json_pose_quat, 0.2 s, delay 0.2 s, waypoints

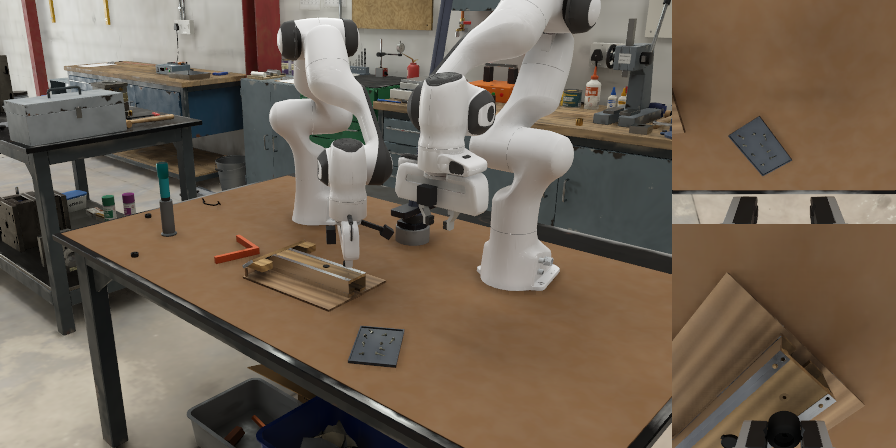R 393 114 88, 1 0 -100, 67 74 0, 21. L 430 399 259, 0 0 -100, 0 100 0, 34. Camera 1456 1134 686, -67 -67 -33, -70 71 -1
{"right": {"position": [0.393, 0.114, 0.088], "rotation": [0.003, 0.357, 0.934, 0.001], "gripper": 0.021}, "left": {"position": [0.430, 0.399, 0.259], "rotation": [0.002, 0.000, -1.000, 0.000], "gripper": 0.034}}

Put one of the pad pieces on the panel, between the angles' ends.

{"right": {"position": [0.393, 0.114, 0.085], "rotation": [0.001, 0.359, 0.933, 0.001], "gripper": 0.015}, "left": {"position": [0.429, 0.399, 0.260]}}
